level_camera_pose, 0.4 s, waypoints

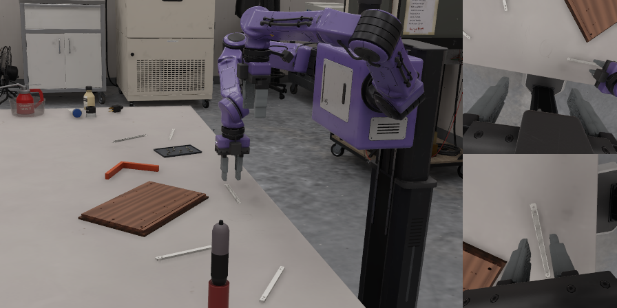R 22 618 1793, 0 100 0, 97 0 25, 31. L 71 358 1572, 0 100 0, -25 0 97, 94. Base. Camera 667, 1 29 96, 100 -4 0
R506654698500600500597500525031 L518590643500600500475500597094 B500500500

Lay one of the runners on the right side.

R505664698500600500597500525024
